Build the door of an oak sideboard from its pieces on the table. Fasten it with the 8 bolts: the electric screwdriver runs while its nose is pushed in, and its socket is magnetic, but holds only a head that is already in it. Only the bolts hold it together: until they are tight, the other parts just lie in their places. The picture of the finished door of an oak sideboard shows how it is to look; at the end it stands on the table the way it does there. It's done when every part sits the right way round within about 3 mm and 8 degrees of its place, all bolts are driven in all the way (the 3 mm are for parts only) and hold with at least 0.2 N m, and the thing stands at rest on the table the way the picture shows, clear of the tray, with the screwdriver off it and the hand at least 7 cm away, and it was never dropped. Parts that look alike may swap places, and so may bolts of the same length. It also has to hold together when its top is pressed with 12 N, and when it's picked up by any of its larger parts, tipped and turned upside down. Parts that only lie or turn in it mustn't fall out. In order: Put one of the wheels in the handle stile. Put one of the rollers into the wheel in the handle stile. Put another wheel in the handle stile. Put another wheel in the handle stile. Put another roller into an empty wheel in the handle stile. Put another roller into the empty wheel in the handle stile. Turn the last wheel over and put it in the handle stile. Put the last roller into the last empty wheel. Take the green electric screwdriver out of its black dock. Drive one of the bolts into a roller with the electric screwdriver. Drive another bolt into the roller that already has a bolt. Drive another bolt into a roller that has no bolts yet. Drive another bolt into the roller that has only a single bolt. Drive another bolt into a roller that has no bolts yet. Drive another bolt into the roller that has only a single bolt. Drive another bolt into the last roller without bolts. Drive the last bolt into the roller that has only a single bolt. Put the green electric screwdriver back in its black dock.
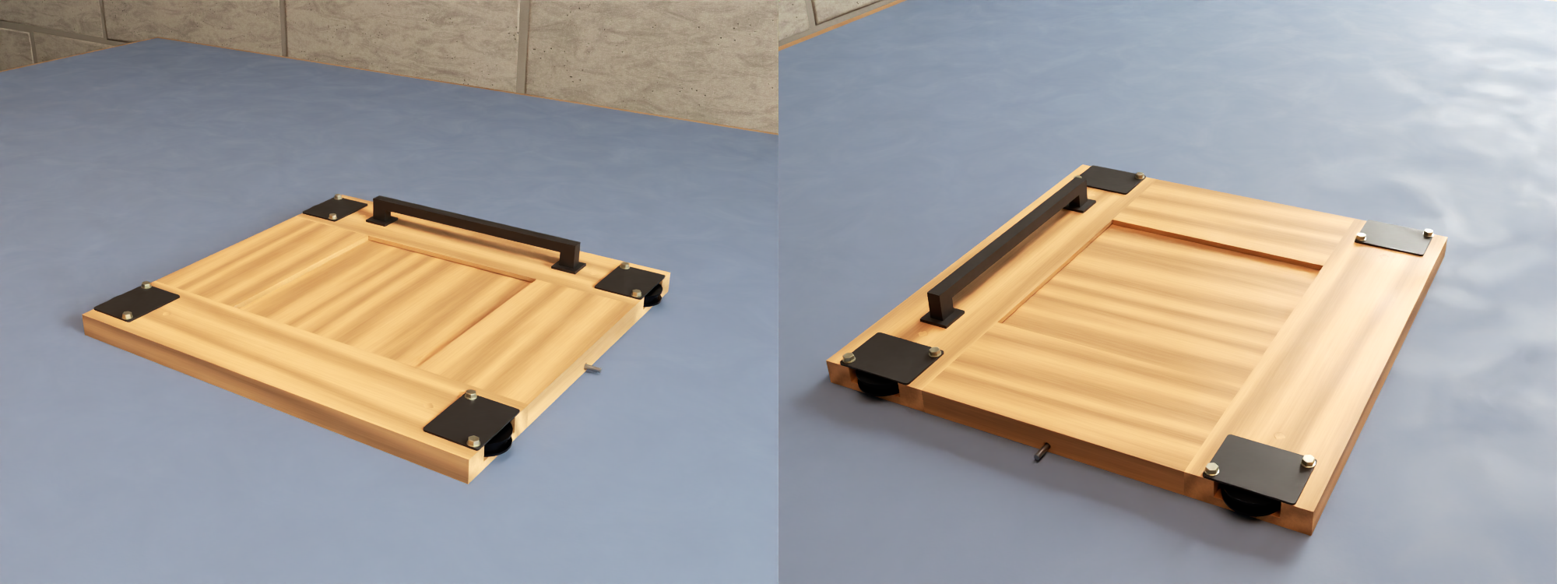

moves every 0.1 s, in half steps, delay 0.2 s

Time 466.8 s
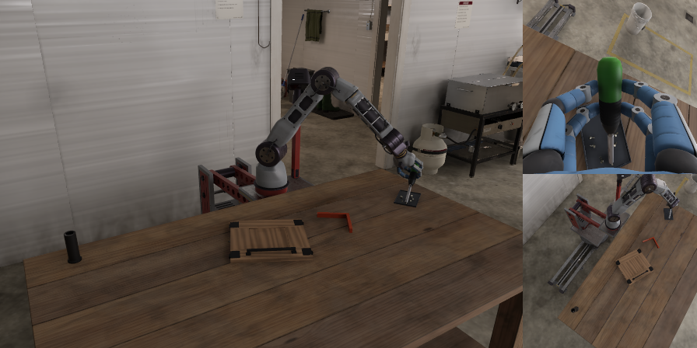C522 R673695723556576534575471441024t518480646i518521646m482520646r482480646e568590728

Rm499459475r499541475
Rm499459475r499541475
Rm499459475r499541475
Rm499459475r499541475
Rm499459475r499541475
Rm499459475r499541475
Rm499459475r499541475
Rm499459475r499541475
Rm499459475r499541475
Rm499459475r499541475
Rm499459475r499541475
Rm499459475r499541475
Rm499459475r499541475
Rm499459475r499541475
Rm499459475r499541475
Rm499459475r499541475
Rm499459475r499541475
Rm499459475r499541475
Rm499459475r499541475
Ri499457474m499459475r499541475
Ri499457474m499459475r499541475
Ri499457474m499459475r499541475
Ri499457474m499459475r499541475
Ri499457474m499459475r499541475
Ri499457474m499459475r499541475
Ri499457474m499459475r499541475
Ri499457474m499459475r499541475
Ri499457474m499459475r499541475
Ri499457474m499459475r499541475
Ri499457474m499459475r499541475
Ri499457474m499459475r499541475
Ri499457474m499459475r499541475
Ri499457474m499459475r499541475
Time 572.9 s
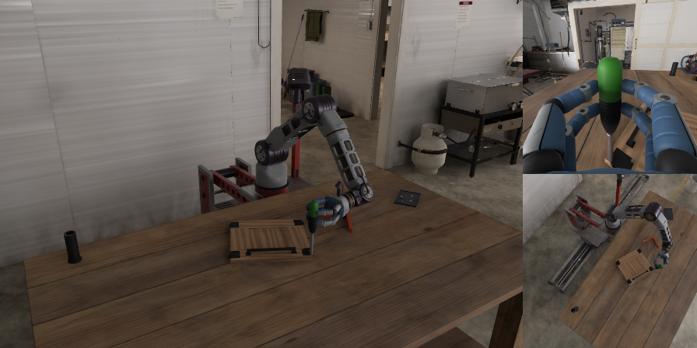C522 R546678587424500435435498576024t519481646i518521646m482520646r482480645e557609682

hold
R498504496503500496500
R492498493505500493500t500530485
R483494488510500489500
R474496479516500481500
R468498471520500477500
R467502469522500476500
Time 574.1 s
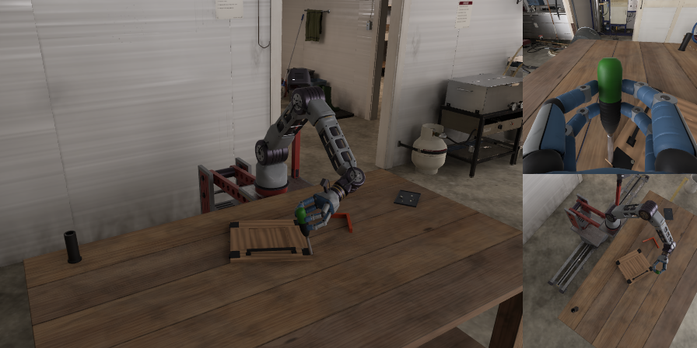C522 R536678579428535440435498576024t518480646i518521646m482520646r482480645e545601684

R487490491505500493500
R488484493
R489480492
R492480493
R496488495
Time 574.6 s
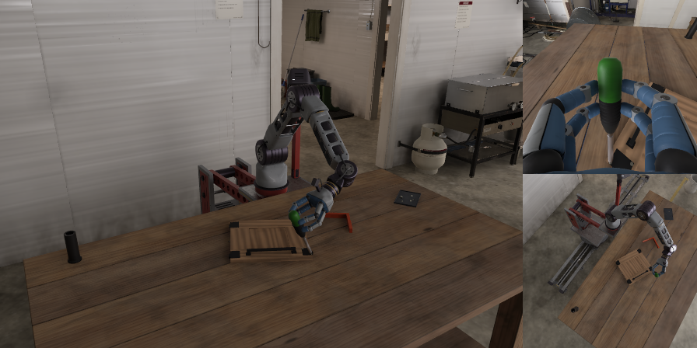C522 R531677575432546443435498576024t518480646i518521646m482520646r482480645e541599685

hold
hold
hold
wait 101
R501498502502500499500
R510494511502502499500
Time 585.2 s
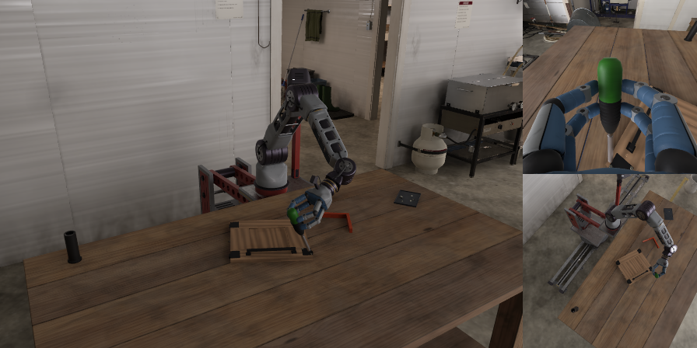C522 R530675574432545443435498576024t518480646i518521646m482520646r482480645e540598685

R519488522501504497500
R533490537503508496500
R546494549507512497500
R558500561507516497500
R562500570506518495500
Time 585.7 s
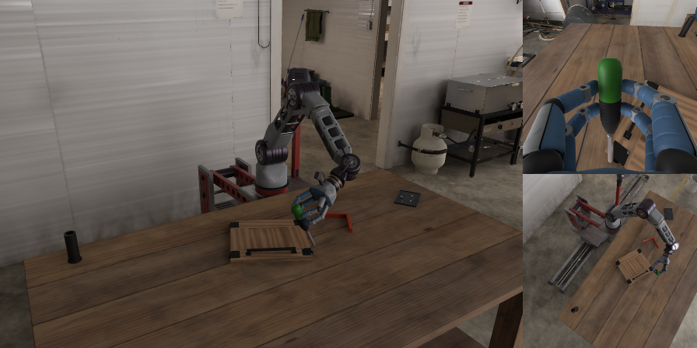C522 R534673579431547446438498578024t518480646i518521646m482520646r482480646e541597687

R566500573508518494500
R564500574508518494500
R563504576508518494500
R561504577508518494500
R561504577508518494500
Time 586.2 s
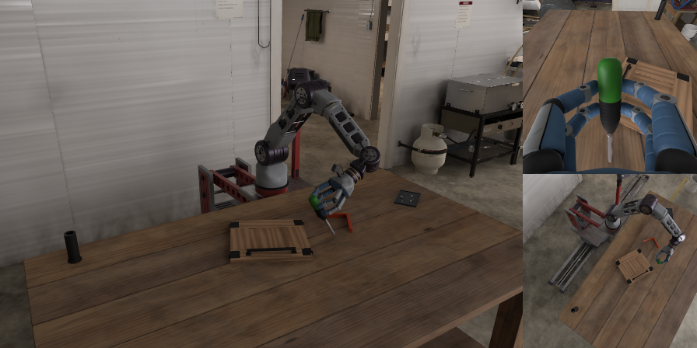C522 R552674599426555461451496587024t518480646i518521646m482520646r482480646e550596692

R564506578508518494500
R565506580508518494500
R565506580505518493500
R566506582505518493500
R567506581507518492500
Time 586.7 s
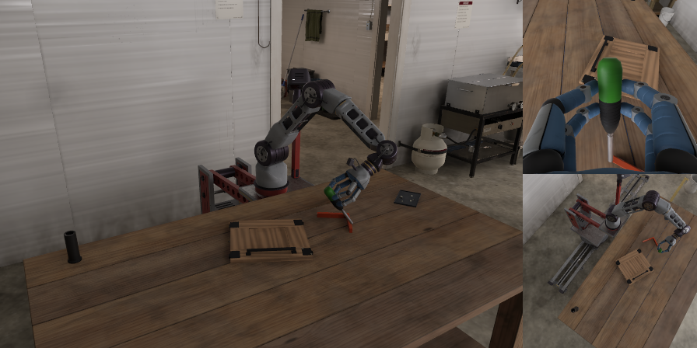C522 R569676621424561477465492594024t518480646i518521646m482520646r482480646e558597698

R567510579507518492500
R565512580507518492500
R566514582505518493500
R567512581505516493500
R566510583505516493500
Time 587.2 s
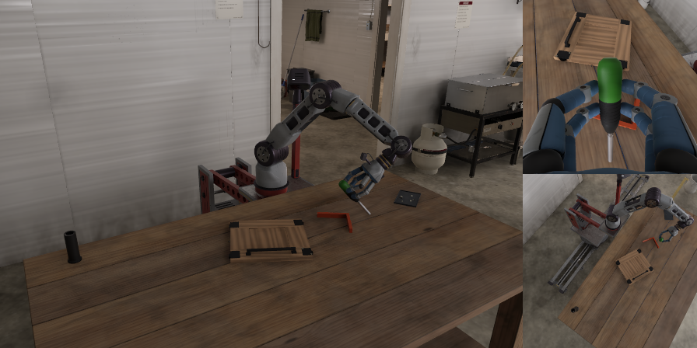C522 R587679643426567492480489597024t518480646i518521646m482520646r482480646e566599703

R566508586505518491500r500540478
R565508584505518491500
R564512583506518490500
R562514583505518491500
R562512583505516491500
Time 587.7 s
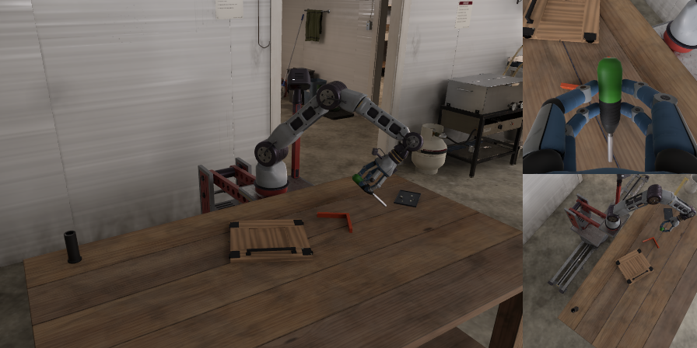C522 R605682666431572506494486599024t518480646i518521646m482520646r482480646e573601709

R562514583505516491500
R563516581505516491500
R560518574503516492500
R556518566503514492500
R549518556502510495500
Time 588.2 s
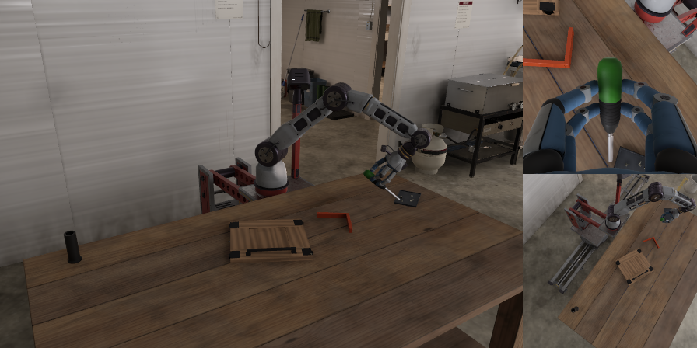C522 R622686688438577518507483598024t518480646i518521646m482520646r482480646e580604715

R540518543502508495500m500459475
R527518525
R516518510
R508512503500502500500
hold
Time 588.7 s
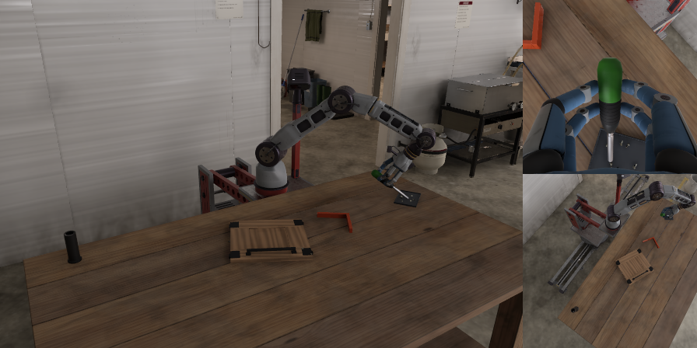C522 R633691699443579522513482597024t518480646i518521646m482520646r482480646e586608719

R500498500
hold
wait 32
R503500501502502499500
R509502509501508497500
R512504512499512498500
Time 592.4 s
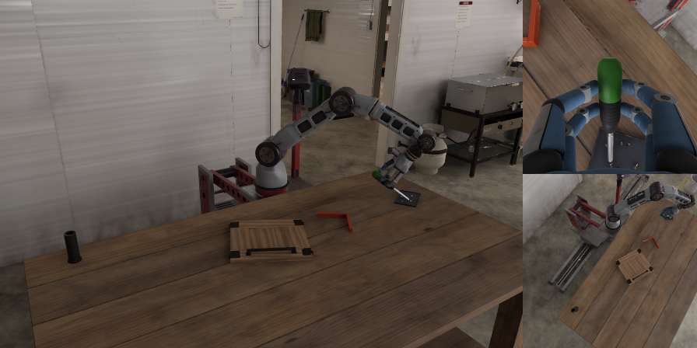C522 R634692699443579523514482597024t518480646i518521646m482520646r482480646e587610719

R512502507
R510502502
R506502499
R504504498
R502504499
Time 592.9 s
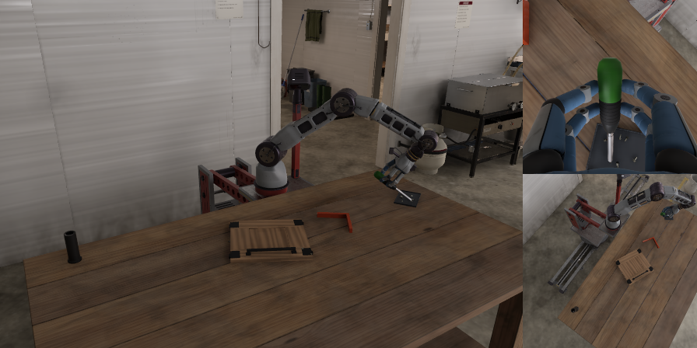C522 R636693701445579526520482596024t518480646i518521646m482520646r482480646e588611719

R504502505502504499500
R506500513500514500500
R508498521500522500500
R507498523500524500500
R509500523500524500500
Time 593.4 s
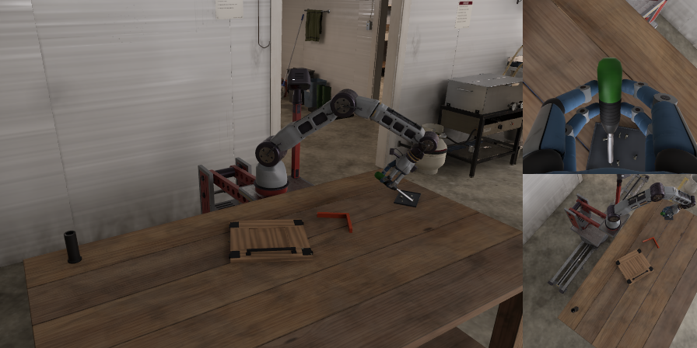C522 R637694702446579529524482595024t518480646i518521646m482520646r482480646e589612718

R510500522500524500500
R510498522500526500500
R510498522502526499500
R510498517502520499500
R506498508500510500500
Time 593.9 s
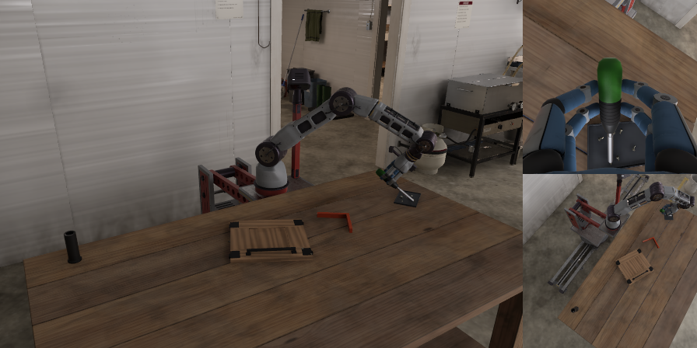C522 R640694709454580540545482587024t518480646i518521646m482520646r482480646e587610718

hold
hold
hold
hold
hold
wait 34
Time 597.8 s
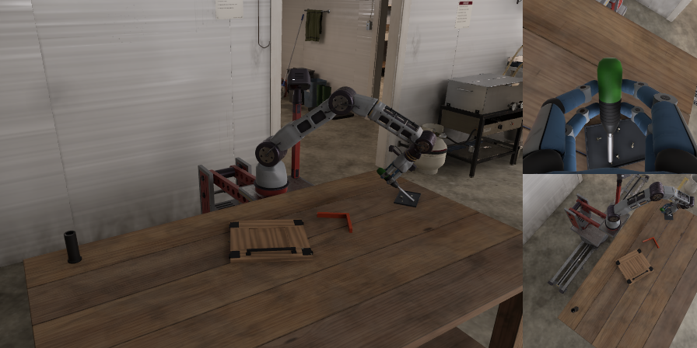C522 R642694711459580544553482583024t518480646i518521646m482520646r482480646e586609718

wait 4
R503500501501502502500
R505500502501506502500
R508500503500508500500
R509498505500508500500
R509500505500508500500
R504504505498504496500
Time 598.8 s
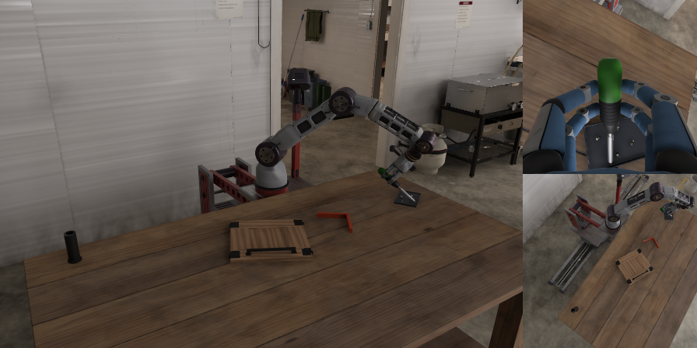C522 R643694712460579546556482580024t518480646i518521646m482520645r482480646e587610718

R498508501497500493500
R491512500495496489500
R488518499493494486500m500460476
R487520500491492482500
R488520499490494483500
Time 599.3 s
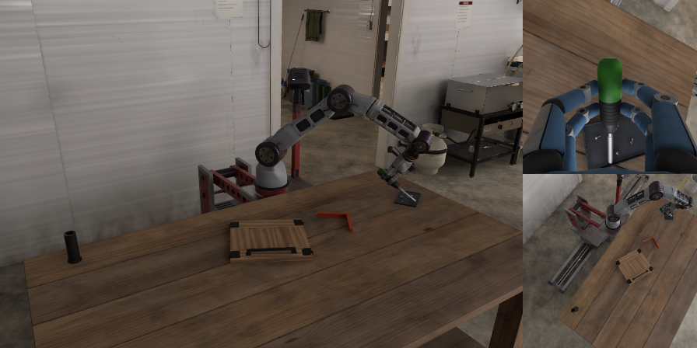C522 R642696713465583544556481581024t518480646i518521646m482520645r482479646e585607719

R491518500490496483500
R494516501493496486500
hold
R502500499
Rr500540477
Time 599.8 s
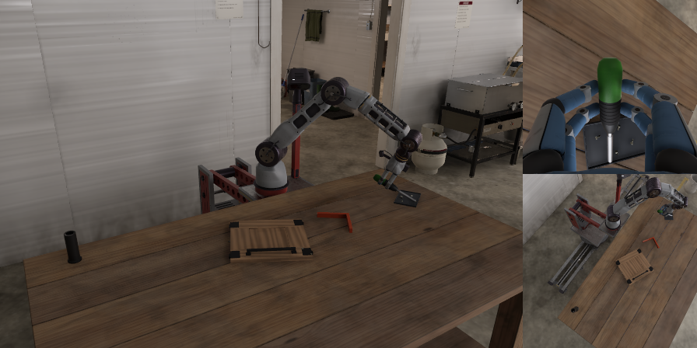C522 R640701713476590536549479584024t518480646i518521646m482520645r482479646e578600722

hold
hold
R504498498499500498500
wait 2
R502500499
hold
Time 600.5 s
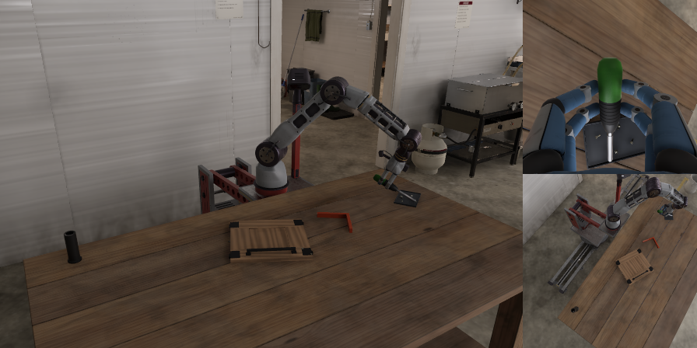C522 R640701713476590536549479584024t518480646i518521646m482520646r482479646e578599722

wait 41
R502494499
R499490503
R495486504
R490482503
R483478497499498503500
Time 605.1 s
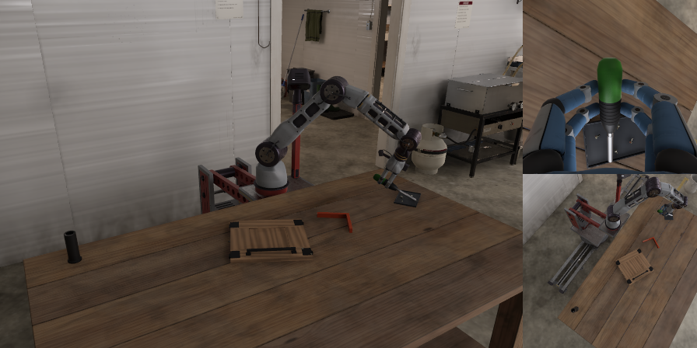C522 R639700713476590536549479584024t518480646i518521646m482520645r482479646e577599723

R473476486498496505500
R460474472497492508500
R447472459495490513500
R436470449495488518500
R427472444494486520500
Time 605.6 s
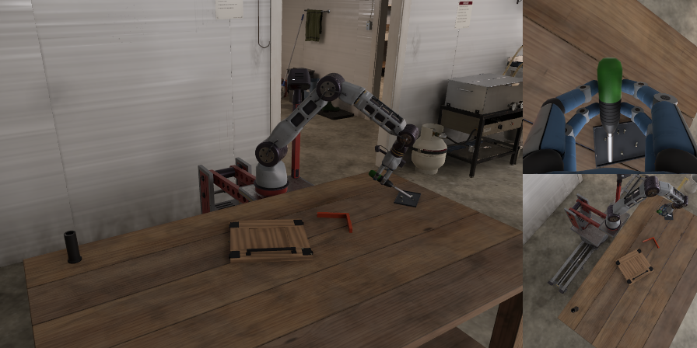C522 R632694709470589534547483587024t518480646i518521646m482520645r482479646e573595723

R422474444494486520500
R420474445495486522500
R423474446496486524500
R426474447498486523500
R424472448498488523500
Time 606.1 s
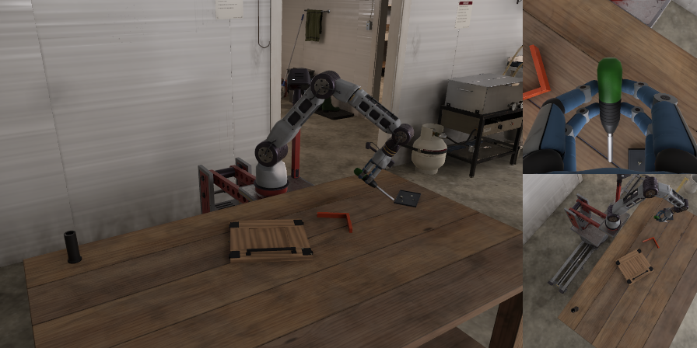C522 R613687696453584526539493592024t518480646i518521646m482520645r482479646e568592720

R425472449498488523500
R428476450499488525500
R428478452499488525500
R429478454500488524500
R429478454501488526500
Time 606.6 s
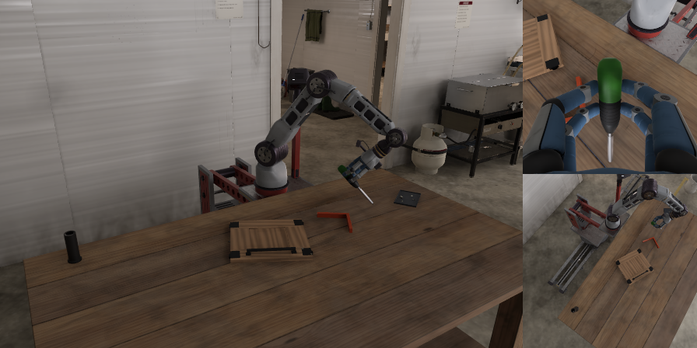C522 R592680682433572519529502596024t518480646i518521646m482520645r482479646e563591716

R430478456501488526500
R431480458501488526500
R434482459503490525500
R434486459504490527500
R433488461504490527500
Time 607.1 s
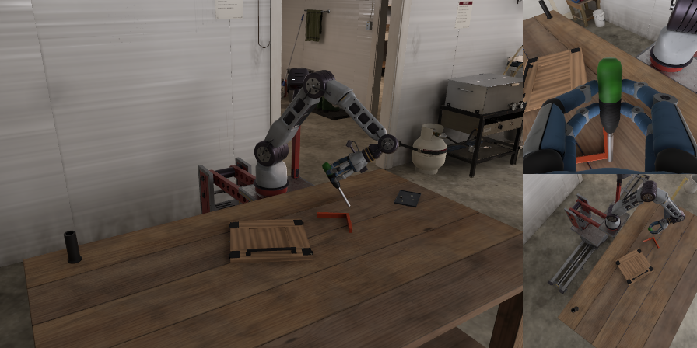C522 R570673669416553511517506598024t518480646i518521646m482520645r482479646e560590712

R434490463504490527500
R434492463504490527500
R434494465505490529500
R437494466505492529500
R442496466505492529500
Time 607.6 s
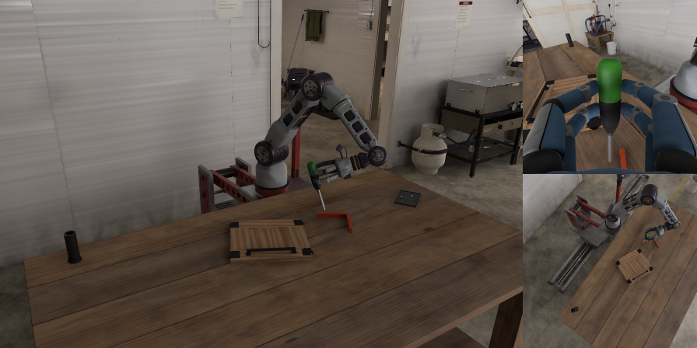C522 R552670659405530506507504600024t518480646i518521646m482520645r482479646e558592707

R448502470506492526500
R457508474505494524500
R465514481505496520500
R474518488502496514500m500460477
R486520493502498508500
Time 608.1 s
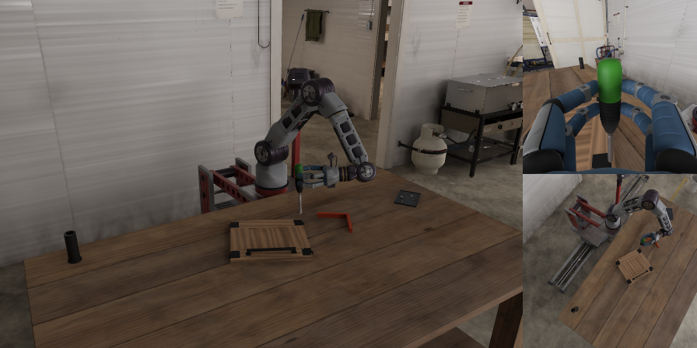C522 R537670651400506501501500600024t518480646i518521646m482520645r482479646e557596699

R494518496
R497510499
hold
hold
hold
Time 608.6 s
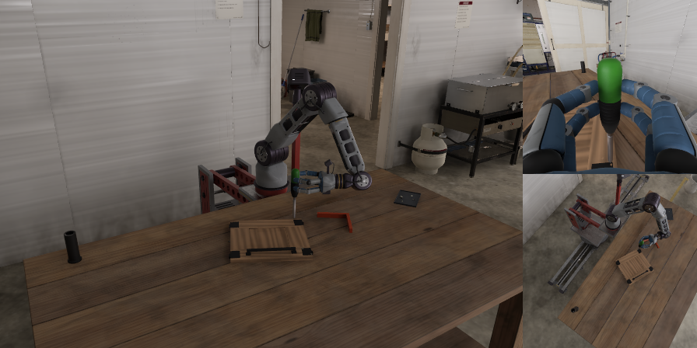C522 R534674649400501500500499600024t518480646i518521646m482520645r482479646e558599695

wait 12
Rt501530484
hold
hold
hold
hold
Rr500541477
hold
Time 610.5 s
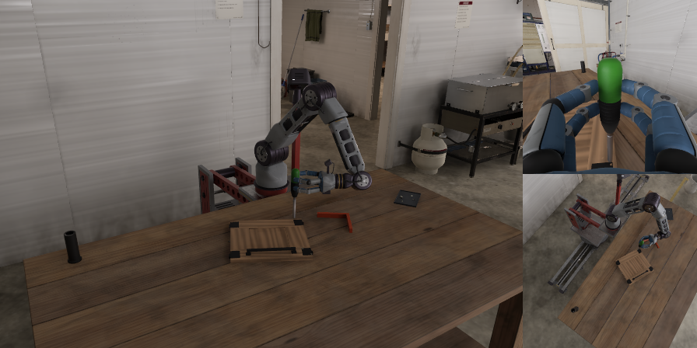C522 R534674650400501500500499600024t519480646i518521646m482520645r482479646e558599695

hold
hold
hold
hold
hold
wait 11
